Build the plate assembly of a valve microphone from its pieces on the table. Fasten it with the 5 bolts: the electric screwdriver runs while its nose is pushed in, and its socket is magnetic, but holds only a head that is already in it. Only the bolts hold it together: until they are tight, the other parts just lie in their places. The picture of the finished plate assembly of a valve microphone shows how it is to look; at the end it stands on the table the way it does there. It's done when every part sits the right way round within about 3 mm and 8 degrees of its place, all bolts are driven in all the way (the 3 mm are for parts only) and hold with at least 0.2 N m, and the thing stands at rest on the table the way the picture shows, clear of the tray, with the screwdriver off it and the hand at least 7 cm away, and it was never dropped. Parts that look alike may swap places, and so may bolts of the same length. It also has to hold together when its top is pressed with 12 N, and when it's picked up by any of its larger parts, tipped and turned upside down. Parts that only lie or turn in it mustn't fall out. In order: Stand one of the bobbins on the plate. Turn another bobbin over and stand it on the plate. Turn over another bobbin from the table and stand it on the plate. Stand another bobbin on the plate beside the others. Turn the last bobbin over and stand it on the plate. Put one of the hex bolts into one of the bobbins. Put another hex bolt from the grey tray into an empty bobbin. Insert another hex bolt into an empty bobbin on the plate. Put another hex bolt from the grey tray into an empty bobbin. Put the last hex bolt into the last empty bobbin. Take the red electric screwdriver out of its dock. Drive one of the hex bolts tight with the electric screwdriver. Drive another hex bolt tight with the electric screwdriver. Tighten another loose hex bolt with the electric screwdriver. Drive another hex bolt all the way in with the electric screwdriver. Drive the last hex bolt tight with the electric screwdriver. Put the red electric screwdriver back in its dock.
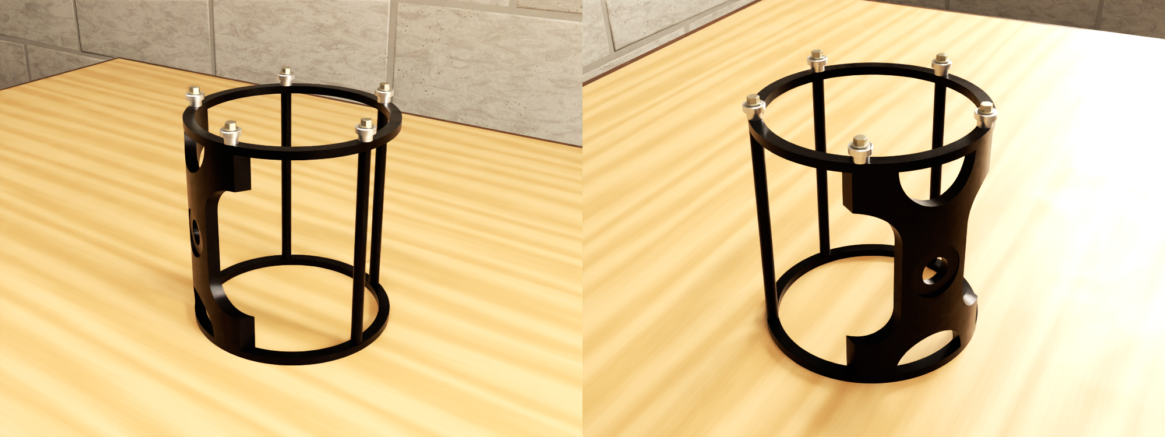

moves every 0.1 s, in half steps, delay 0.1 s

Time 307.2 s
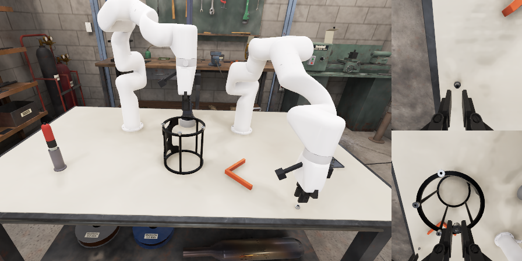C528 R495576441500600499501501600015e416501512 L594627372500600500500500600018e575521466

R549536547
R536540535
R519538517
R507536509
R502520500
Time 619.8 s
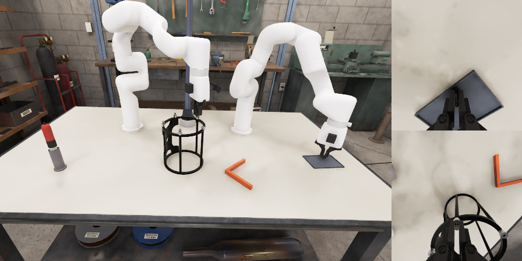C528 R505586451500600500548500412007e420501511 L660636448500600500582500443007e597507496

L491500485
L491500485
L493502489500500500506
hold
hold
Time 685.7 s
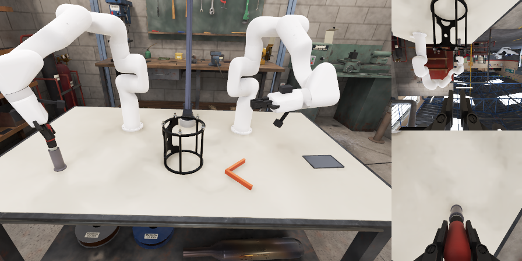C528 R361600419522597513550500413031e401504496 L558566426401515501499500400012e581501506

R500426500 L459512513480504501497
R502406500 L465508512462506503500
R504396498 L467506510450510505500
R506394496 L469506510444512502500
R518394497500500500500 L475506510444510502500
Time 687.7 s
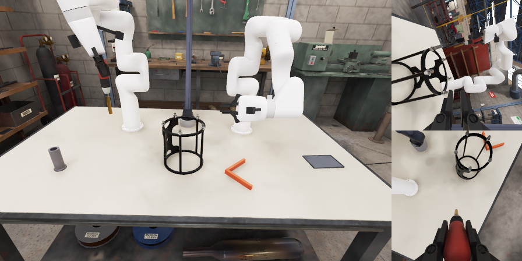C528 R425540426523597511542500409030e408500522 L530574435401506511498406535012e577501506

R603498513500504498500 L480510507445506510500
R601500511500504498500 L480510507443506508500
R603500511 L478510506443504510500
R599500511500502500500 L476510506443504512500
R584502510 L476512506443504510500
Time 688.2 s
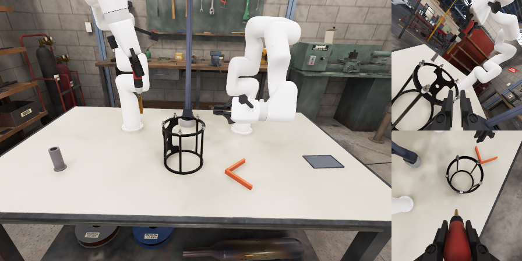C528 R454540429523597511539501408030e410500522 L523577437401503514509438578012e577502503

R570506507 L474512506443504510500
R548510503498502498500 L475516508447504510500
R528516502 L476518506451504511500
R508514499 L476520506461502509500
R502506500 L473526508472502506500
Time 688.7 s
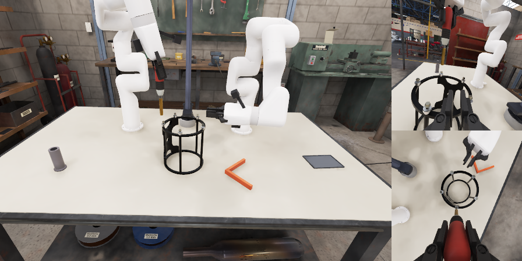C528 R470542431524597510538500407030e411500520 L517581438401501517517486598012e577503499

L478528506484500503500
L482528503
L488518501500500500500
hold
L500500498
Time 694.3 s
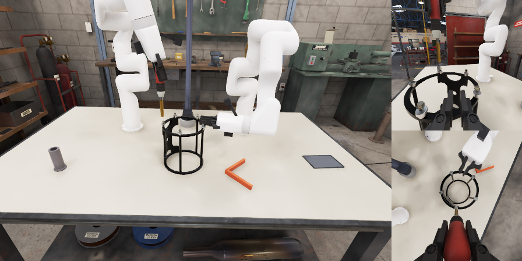C528 R471543431524597510538500407030e411500520 L511590440402500518518500598012e576505491

hold
hold
L500510502
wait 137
R500502500
R502506502
R502508504
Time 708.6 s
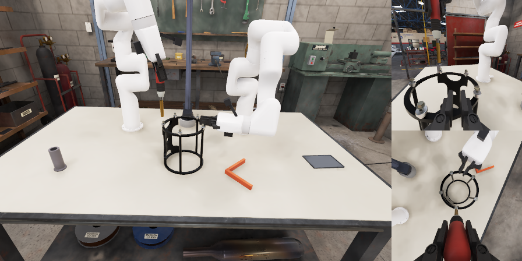C528 R471543431524597510538500407030e411500520 L511590440402500518518500598013e576505491

R502506504
R502508502
R504508502
R502508502
R500504500
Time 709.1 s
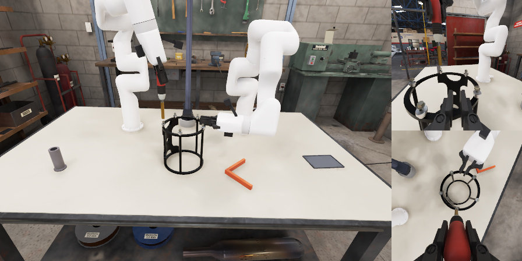C528 R471546432524597510538500407030e411500521 L511590440402500518518500598013e576505491

R498504500
R500506500
R500506500
R500504500
R500504500
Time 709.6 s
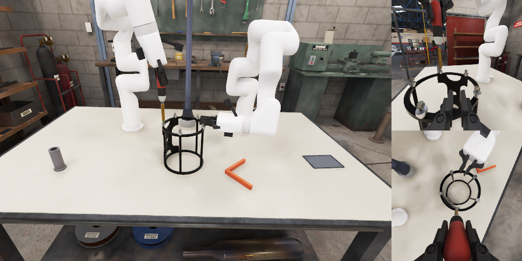C528 R472548432524597510538500407030e411500521 L511590440402500518518500598013e576505491

R500506500
R500506500
R500498500
hold
hold
hold
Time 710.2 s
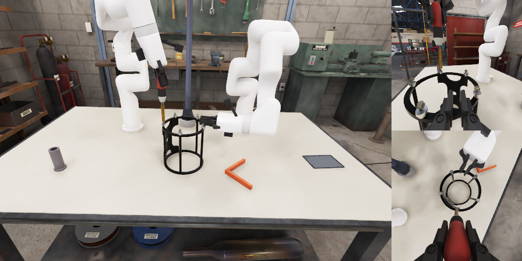C528 R472548432524597510538500407030e411500521 L511590440402500518518500598013e576505491

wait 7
R498500500
R498504498
R496508498
R496512500
R496512500
R496512500
R496512498
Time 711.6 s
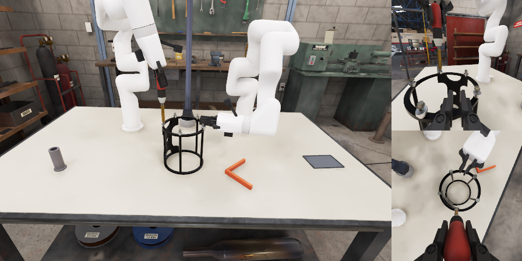C528 R471549432525596509538499407030e411500522 L511590440402500518518500598013e576505491

R496512500502500504500
hold
hold
R500508502
R498510502
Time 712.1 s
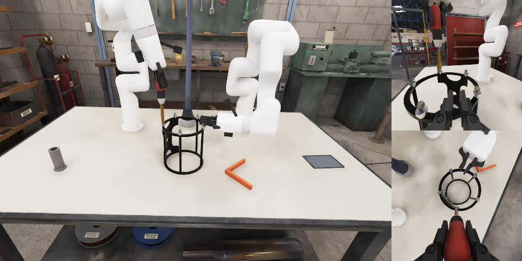C528 R471550431524597509538499407030e411500522 L511590440402500518518500598013e576505491

hold
R498512502
hold
hold
hold
hold
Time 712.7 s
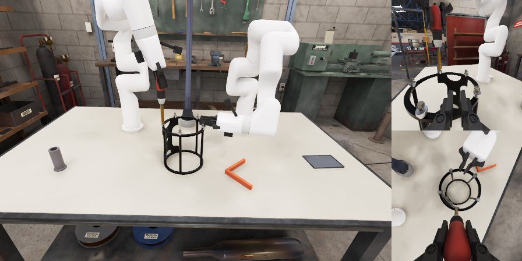C528 R471550431524597509538499408030e411500522 L511590440402500518518500598013e576505491

hold
hold
hold
hold
hold
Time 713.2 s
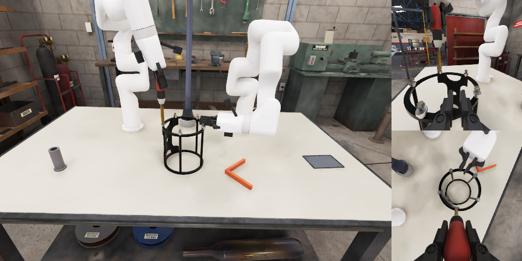C528 R471550431524597509538499408030e411500522 L511590440402500518518500598013e576505491

hold
hold
hold
hold
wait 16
R498512502
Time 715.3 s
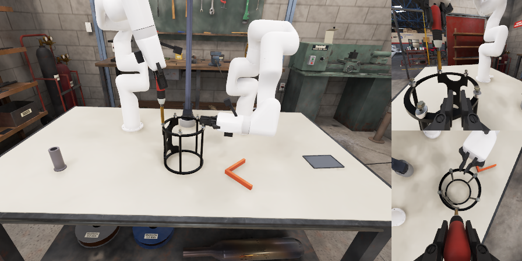C528 R471550431524597509538499407030e411500522 L511590440402500518518500598013e576505491

hold
R500514502
R500514502
R500514502
R500514502
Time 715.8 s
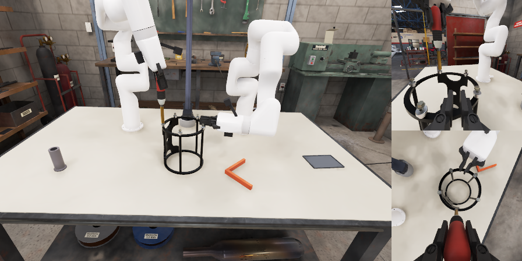C528 R471551431524597509538499408030e411500522 L511590440402500518518500598013e576505491

R500514502
R500516502
hold
hold
hold
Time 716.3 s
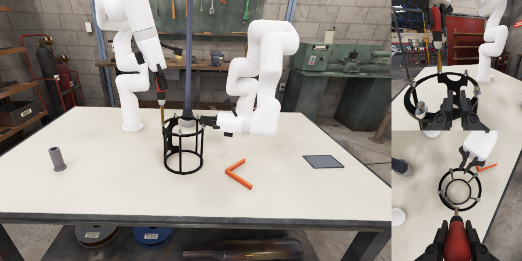C528 R471551431524597509538499408030e411500522 L511590440402500518518500598013e576505491

R500514502
R500516502
hold
hold
hold
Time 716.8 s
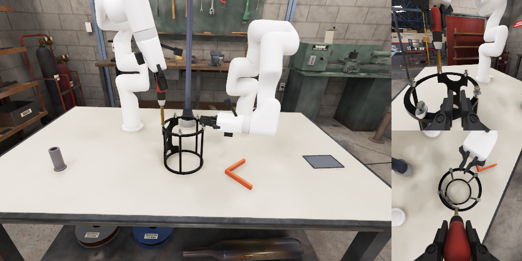C528 R471552431524597509538499408030e411500522 L511590440402500518518500598013e576505491

R498516502
hold
hold
hold
R500514504
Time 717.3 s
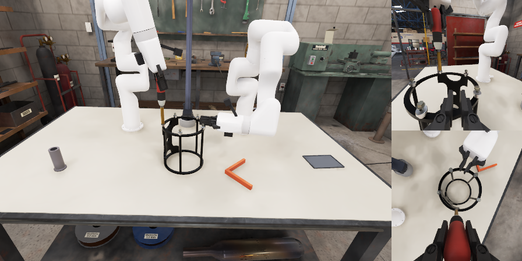C528 R471552431524597509538499408030e411500522 L511590440402500518518500598013e576505491

R500516504
hold
hold
hold
R500516502
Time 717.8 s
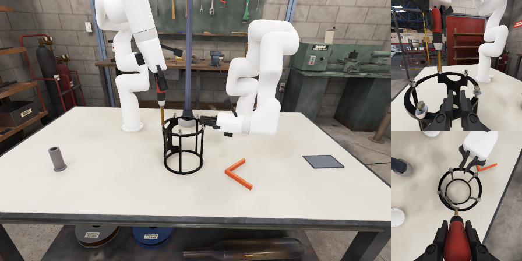C528 R471552432524597509538499407030e411500522 L511590440402500518518500598013e576505491

hold
R498516502
hold
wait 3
R500518502
hold
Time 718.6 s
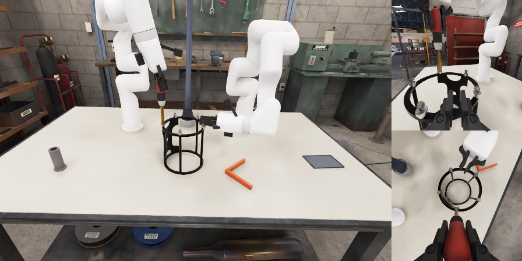C528 R471552431524597509538499408031e411500522 L511590440402500518518500598013e576505491

hold
hold
hold
hold
hold
Re510500507
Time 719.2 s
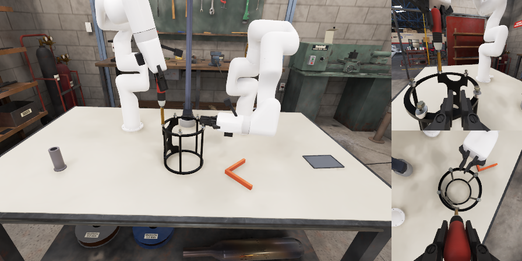C528 R471552431524597509538500407031e411500522 L511590440402500518518500598013e576505491

hold
hold
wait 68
R498514502
R498508502
R500498502
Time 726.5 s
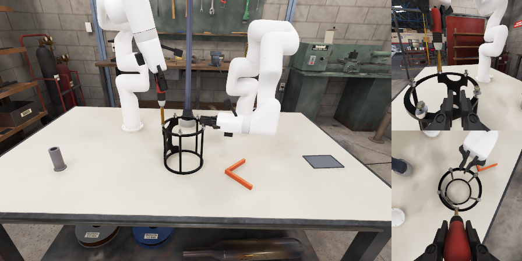C528 R471552431524597509538499408031e412500522 L511590440402500518518500598013e576505491

R500492500
R500488498
R500476498
R500466500
R502460498
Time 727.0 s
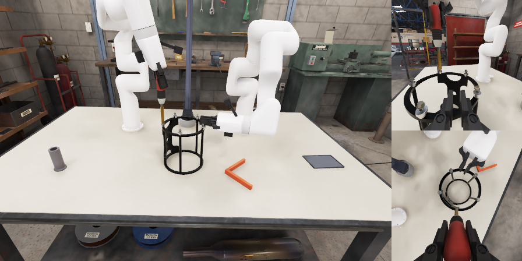C528 R471549431523597510538500407031e412500521 L511590440402500518518500598013e576505491

R511456491
R532458472
R551472457
R558490450500500502500
R557502452
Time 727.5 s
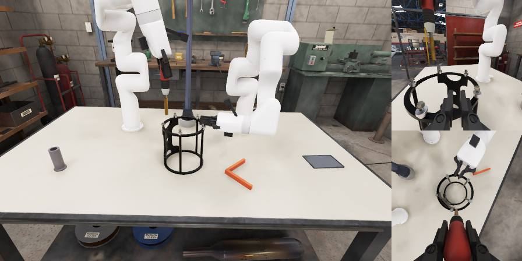C528 R477539426523597510538501407031e415501511 L511590440402500518518500598013e576505491

R549512459498500500500
R539514465
R524516478
R513514487
R506508494
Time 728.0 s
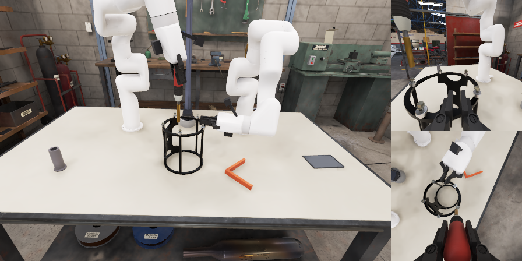C528 R489542415522597509538500407031e419504497 L511590440402500518518500598013e576505491

hold
hold
hold
hold
hold
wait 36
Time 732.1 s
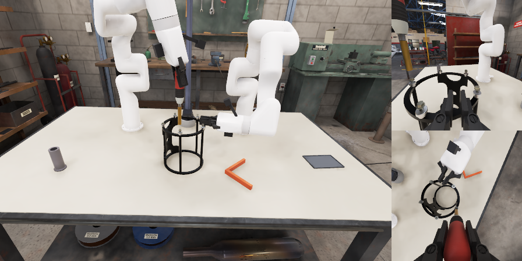C528 R490543415523597509538500407031e419504496 L511590440402500518518500598013e576505491

hold
hold
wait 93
R500502500
R500506502
R500508502
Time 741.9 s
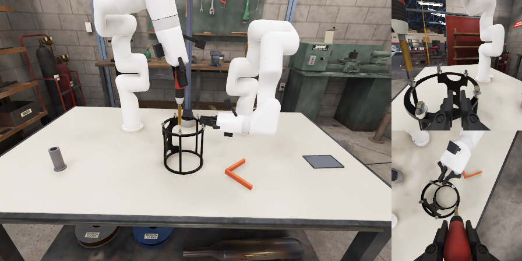C528 R490543415523597509538500407031e419504496 L511590440402500518518500598013e576505491

R500506502
R498508502
R498508502
R498510500
R500506500
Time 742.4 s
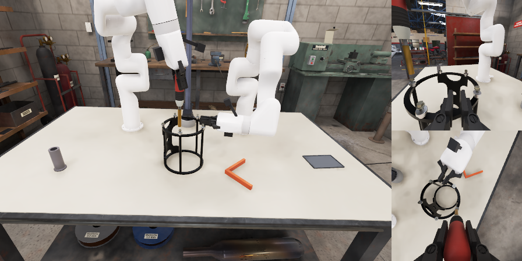C528 R490546415523597509538500407031e419504498 L511590440402500518518500598013e576505491

R500504500
R500504500
R500506500
R500504500
R500502500
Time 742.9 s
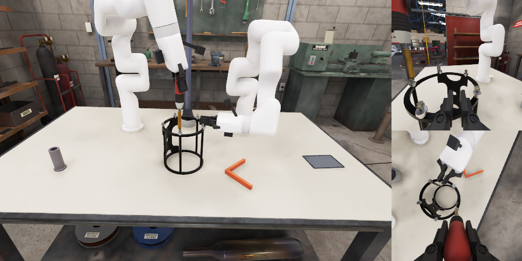C528 R489548415523597509538500407031e419504498 L511590440402500518518500598013e576505491

R500502500
R500504500
R500498500
hold
hold
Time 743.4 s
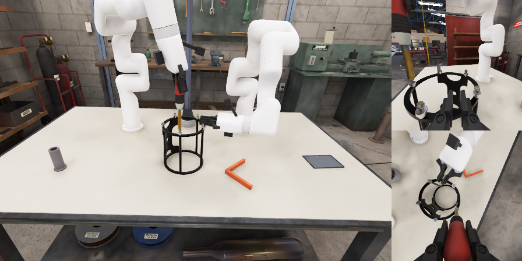C528 R489549415523597509538500407031e419503498 L511590440402500518518500598013e576505491

hold
hold
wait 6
R500500500
R500504498
R502508498
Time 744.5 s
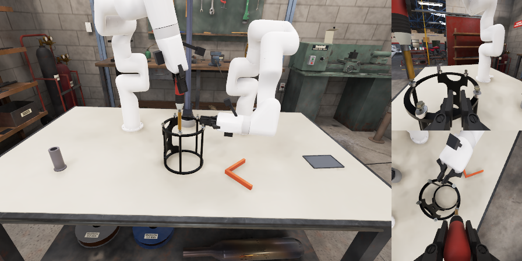C528 R490549415523597509538500407031e419504498 L511590440402500518518500598013e576505491

R500512500
R500514500
hold
R500512500
R500514502
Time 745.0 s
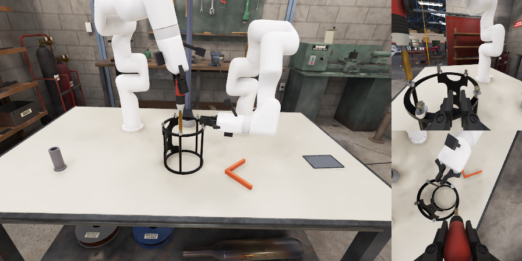C528 R490549415524597508538498407031e419503499 L511590440402500518518500598013e576505491

hold
hold
R496514504
hold
hold
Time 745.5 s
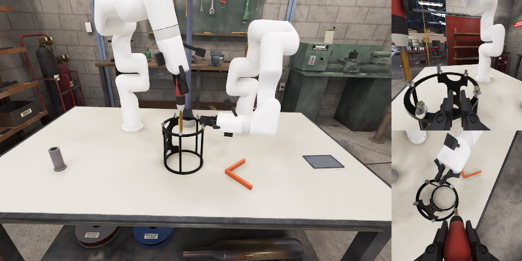C528 R490550414524597507538497407031e418503499 L511590440402500518518500598013e576505491

hold
R498516504
hold
hold
hold
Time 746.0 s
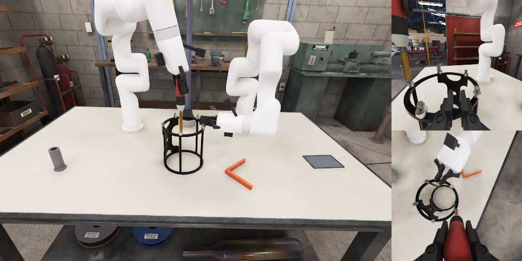C528 R490550414524597507538497407031e418503499 L511590440402500518518500598013e576505491

hold
hold
hold
hold
hold
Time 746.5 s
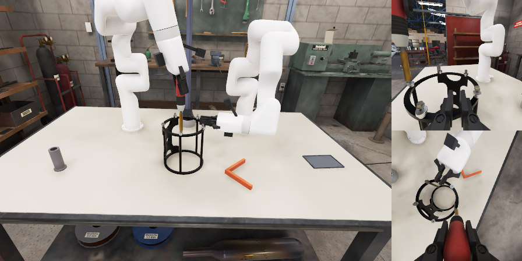C528 R490550414524597507538497407030e418503499 L511590440402500518518500598013e576505491

hold
hold
hold
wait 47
R496516506
hold
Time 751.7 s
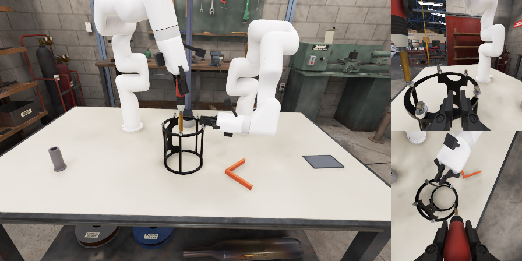C528 R490550414524597507538497407030e418503499 L511590440402500518518500598013e576505491

hold
hold
R496516506
hold
hold
R496518506
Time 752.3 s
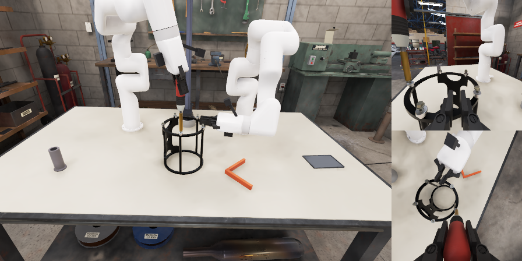C528 R490550415524597506538497407030e418503500 L511590440402500518518500598013e576505491

hold
hold
hold
hold
R498518506
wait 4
